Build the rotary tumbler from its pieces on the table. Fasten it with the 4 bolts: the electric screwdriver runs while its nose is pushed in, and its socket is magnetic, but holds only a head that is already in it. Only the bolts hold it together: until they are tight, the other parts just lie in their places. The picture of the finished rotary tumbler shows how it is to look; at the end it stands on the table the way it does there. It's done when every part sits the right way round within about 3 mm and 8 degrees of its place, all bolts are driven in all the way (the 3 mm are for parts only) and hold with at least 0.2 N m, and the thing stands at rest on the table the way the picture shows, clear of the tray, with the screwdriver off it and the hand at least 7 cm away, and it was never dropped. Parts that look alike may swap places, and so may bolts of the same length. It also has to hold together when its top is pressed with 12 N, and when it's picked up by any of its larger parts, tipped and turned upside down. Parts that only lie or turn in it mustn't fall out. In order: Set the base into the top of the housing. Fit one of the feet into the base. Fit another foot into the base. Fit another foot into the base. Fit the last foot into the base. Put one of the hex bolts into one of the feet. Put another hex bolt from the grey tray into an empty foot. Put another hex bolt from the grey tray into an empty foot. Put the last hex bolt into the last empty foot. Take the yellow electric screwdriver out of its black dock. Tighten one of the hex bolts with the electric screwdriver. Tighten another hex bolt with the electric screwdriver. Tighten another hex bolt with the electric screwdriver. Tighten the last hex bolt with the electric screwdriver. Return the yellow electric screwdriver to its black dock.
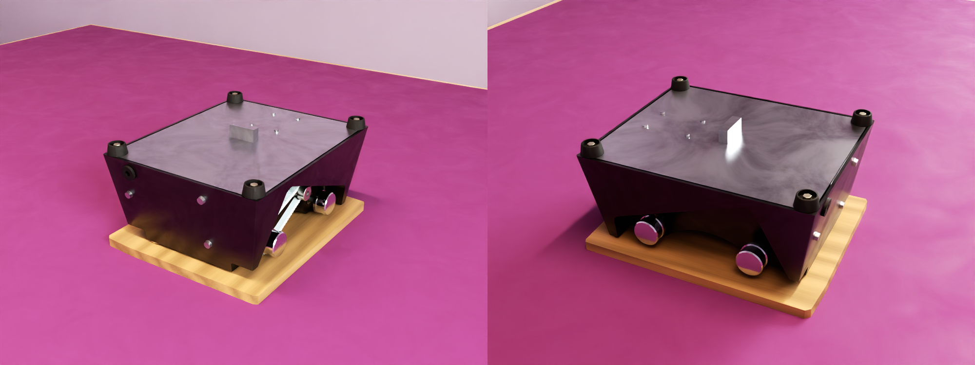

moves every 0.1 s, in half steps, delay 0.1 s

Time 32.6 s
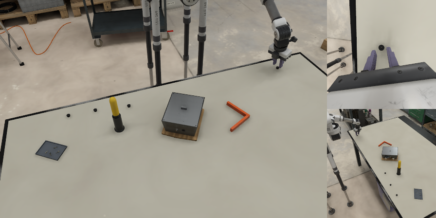C546 R653736557520597515560500420030e614643626

hold
hold
R500500500500498500500
hold
hold
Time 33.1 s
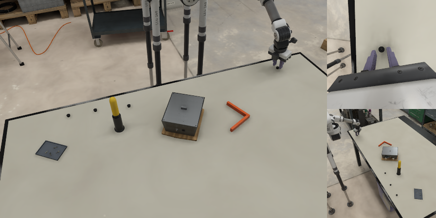C546 R653738557520597515560500420030e614644626

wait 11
R499504498
R499510498
R500516500
R500518500
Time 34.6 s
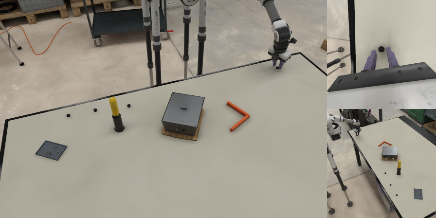C546 R653738557520597516561500421030e614644626

R500512500
R500506500
hold
R500500500500500500470
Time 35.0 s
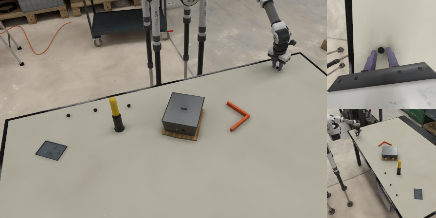C546 R653741557520597516561500421030e615646625

hold
hold
hold
hold
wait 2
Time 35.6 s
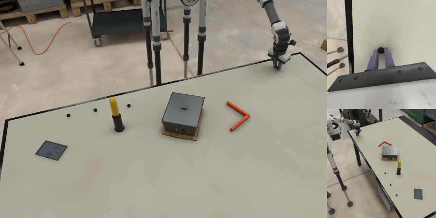C546 R653741557520597516561500421017e615646625

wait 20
R500496500
R499482498
R500464497
R502446499
R503438503
